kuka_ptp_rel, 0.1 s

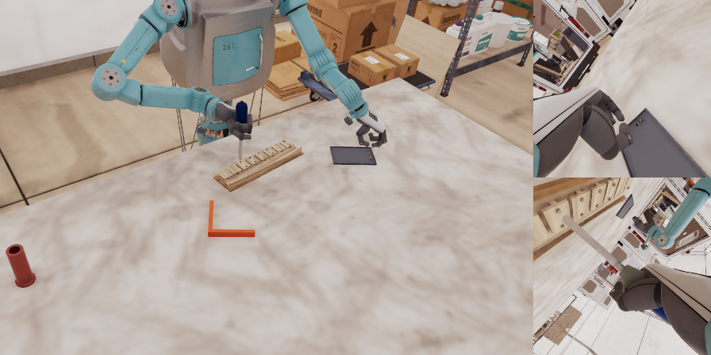R joints 55 61 -89 131 -51 -58 18, 509 -206 174, 94 -33 -2, 33 94 2, 0, tips 36 63 103, 20 35 71, 5 34 71. L joints 53 7 -31 70 -10 -96 74, 629 228 43, -1 -1 -100, -58 -81 1, 0, tips 18 -36 106, 18 -58 108, 6 -44 74. Torso joints 258. Base. Camera 1548 -922 1060, -61 47 -64, 57 82 6

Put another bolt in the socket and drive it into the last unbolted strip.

L: PTP_REL {A1 0.09, A2 -0.34, A3 0.00, A4 -1.62, A5 -0.24, A6 1.18, A7 0.52}
L: GRIP(0.3)
